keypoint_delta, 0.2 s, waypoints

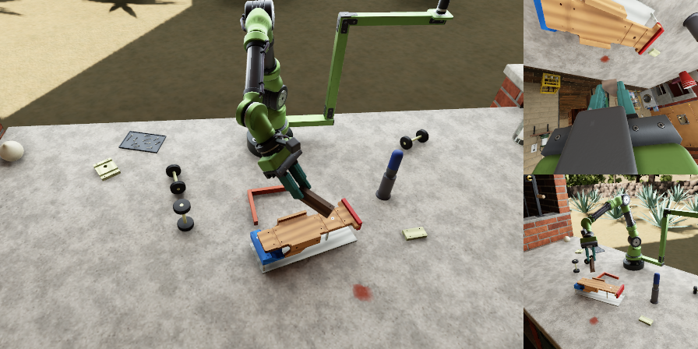R 99 679 613, 54 78 -32, 59 -8 80, 24. Camera 1685, 0 71 70, 100 -1 0

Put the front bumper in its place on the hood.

R465533508495488486473493442
